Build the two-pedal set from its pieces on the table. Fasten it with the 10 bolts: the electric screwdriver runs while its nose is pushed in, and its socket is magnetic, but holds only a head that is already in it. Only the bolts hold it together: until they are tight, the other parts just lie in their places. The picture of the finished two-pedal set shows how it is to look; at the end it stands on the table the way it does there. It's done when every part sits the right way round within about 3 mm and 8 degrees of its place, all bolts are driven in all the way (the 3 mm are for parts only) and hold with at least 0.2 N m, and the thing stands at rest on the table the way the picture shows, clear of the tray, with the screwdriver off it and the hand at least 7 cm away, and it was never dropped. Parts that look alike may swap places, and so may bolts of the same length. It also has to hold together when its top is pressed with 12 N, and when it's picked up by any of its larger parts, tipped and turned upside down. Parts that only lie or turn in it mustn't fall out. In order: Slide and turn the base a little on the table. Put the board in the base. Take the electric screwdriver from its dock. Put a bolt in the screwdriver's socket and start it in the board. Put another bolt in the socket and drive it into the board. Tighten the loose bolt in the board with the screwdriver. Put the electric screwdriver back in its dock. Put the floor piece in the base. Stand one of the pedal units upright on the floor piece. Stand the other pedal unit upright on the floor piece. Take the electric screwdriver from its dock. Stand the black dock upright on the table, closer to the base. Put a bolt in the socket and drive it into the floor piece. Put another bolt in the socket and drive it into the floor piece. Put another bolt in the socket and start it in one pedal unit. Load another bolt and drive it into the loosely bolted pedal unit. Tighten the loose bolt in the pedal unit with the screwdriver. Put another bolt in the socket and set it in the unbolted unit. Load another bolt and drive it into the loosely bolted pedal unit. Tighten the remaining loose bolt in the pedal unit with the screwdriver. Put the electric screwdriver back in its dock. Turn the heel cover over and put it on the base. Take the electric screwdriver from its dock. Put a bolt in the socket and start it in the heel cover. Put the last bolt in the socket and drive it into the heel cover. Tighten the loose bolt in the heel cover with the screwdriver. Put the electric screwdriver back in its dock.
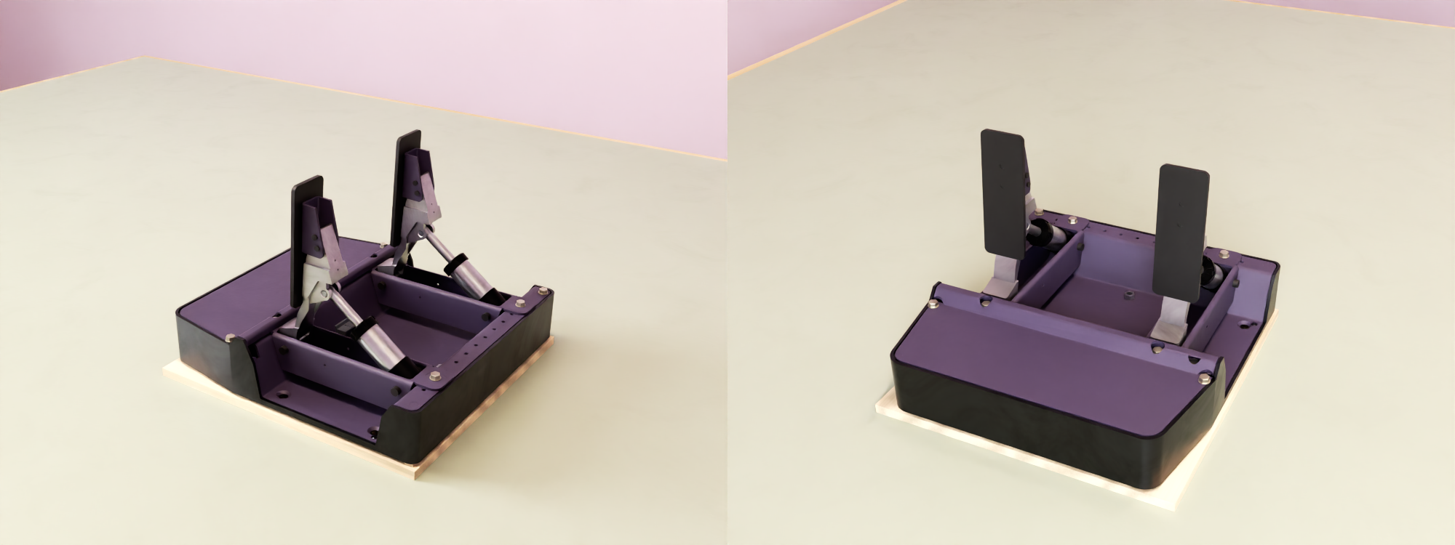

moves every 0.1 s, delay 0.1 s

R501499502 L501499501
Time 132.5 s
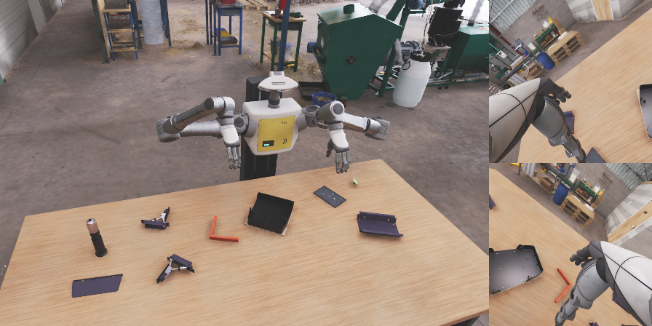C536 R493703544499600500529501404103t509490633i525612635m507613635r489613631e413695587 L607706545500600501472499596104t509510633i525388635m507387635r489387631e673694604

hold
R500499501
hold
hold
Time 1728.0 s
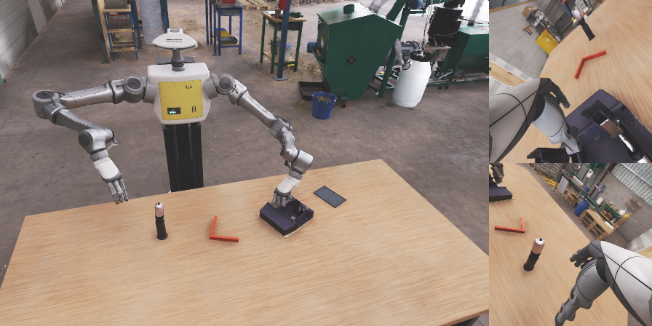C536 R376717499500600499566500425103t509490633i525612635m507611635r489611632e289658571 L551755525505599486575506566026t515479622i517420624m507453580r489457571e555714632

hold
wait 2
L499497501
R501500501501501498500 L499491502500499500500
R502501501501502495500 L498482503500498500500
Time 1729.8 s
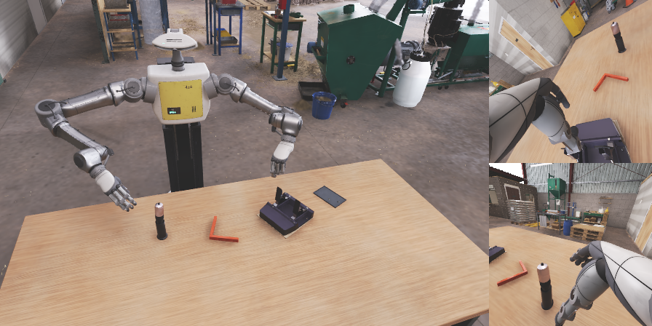C536 R388726499558581509541480411103t509490633i525612635m507612635r488613631e285674577 L542716536504600494544504590026t515479622i517420624m507453580r489457571e564702641

R509511503506506484500 L486499515503484503500
R509511503506507484500 L489500513503487502500
R509511502506507483500 L492500510502491501500
R510510502506507483500 L495499506502495501500
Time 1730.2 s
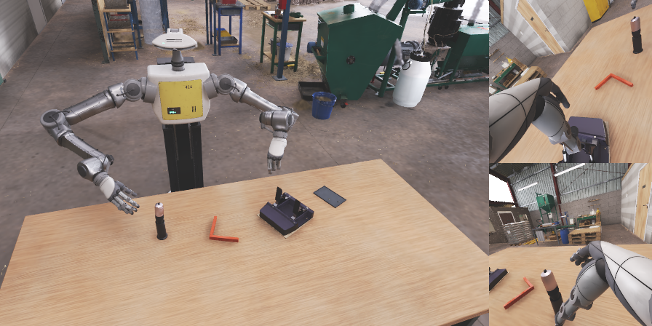C536 R392730500576564509528479406103t509490633i525612635m507612635r488613631e286689581 L537716543501600498521501598026t515479622i517420624m507453580r489457571e564704645

R510510502506507484500 L498500503
R510510502506507484500 L499500501500499500500
R511510503506507483500
R511510503506508483500
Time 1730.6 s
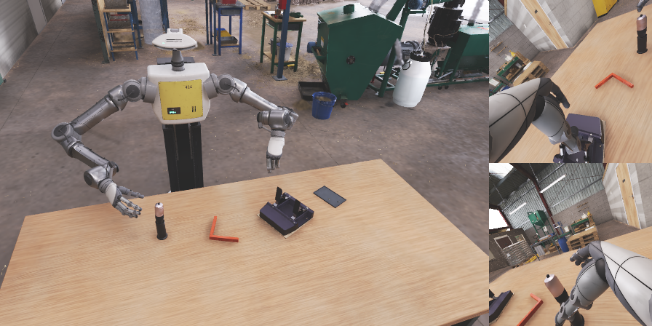C536 R397733500590544505514482403103t509490633i525612635m507612635r488613631e290709588 L536717544501600500516500599026t515479622i517420624m507453580r489457571e564704645

R511510503506508484500 L500499502
R512510503507507485500
R514510503506506486500
R517509502505506488500
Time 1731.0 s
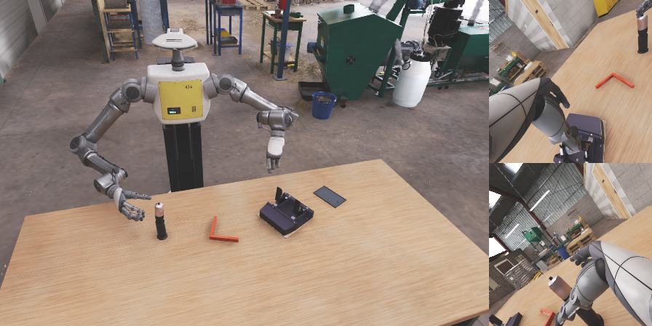C536 R402737500598521498500489401103t509490633i525612635m507612635r488613631e301730597 L536716544501600500516500599026t515479622i517420624m507453580r489457571e564704645

R519506502504504491500
R519503501503502494500
R515500501
R510500501
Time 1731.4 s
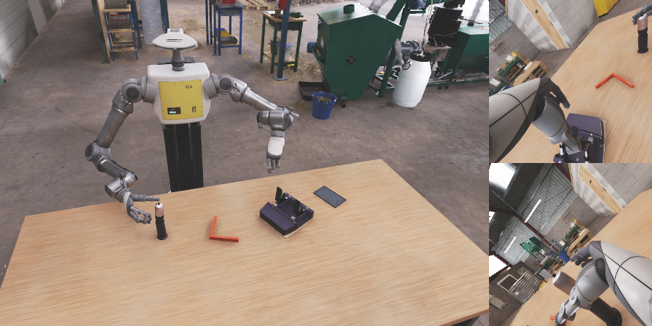C536 R410739500599508493494496400103t509490633i525612635m507612635r488613631e314743602 L536717544501600500516500599026t515479622i517420624m507453580r489457571e564704645

hold
hold
hold
hold
R500499501
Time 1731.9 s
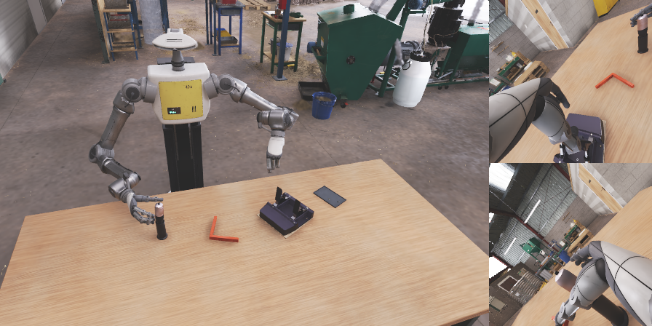C536 R412739500600507493493496400103t509490633i525612635m507612635r488613631e317745602 L536717544501600500516500599026t515479622i517420624m507453580r489457571e564704645

hold
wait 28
R501499501
R504499500500501500500
R511499500
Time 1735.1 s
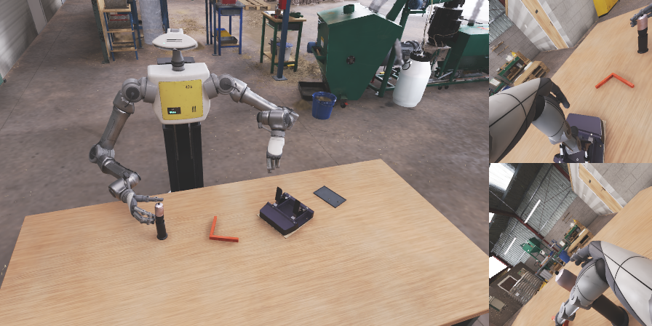C536 R413739500600507493493496400103t509490633i525612635m507612635r488613631e317745602 L536717544501600500516500599026t515479622i517420624m507453580r489457571e564704645

R518500500
R523500499
R526501499
R527502499
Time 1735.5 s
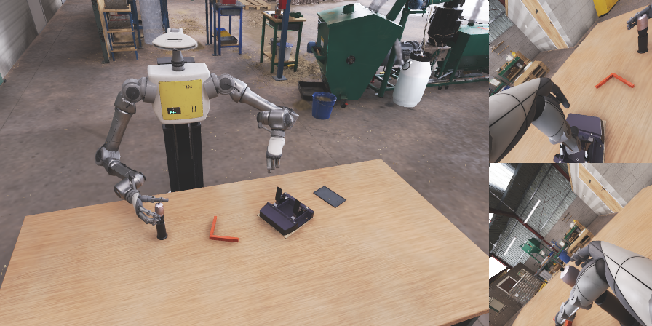C536 R420740499599507492493496400103t509490633i525612635m507612635r488613631e326749602 L536717544501600500516500599026t515479622i517420624m507453580r489457571e564704645

R526501500
R520500500
R512500500
R505499500
